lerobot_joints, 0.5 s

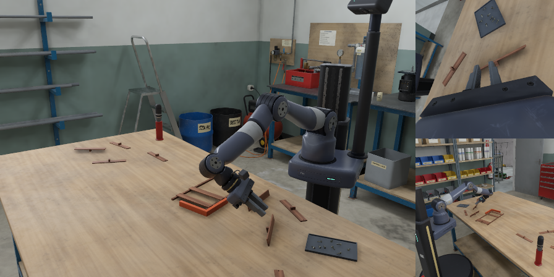R joints 19 76 35 39 101 -113, 622 -44 70, -24 74 -63, 97 11 -24, 21. Torso joints 455. Base. Camera 1669 334 660, -83 -47 -30, -49 87 0
{"j1.pos": 18.6, "j2.pos": 76.5, "j3.pos": 35.2, "j4.pos": 39.1, "j5.pos": 101.1, "j6.pos": -113.1, "grip.pos": 19, "t1.pos": 455.0, "forward.pos": 0.0, "left.pos": 0.0, "turn_left.pos": 0.0}

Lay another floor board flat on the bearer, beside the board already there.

{"j1.pos": 18.1, "j2.pos": 80.8, "j3.pos": 31.8, "j4.pos": 43.9, "j5.pos": 99.7, "j6.pos": -127.5, "grip.pos": 19, "t1.pos": 455.0, "forward.pos": 0.0, "left.pos": 0.0, "turn_left.pos": 0.0}
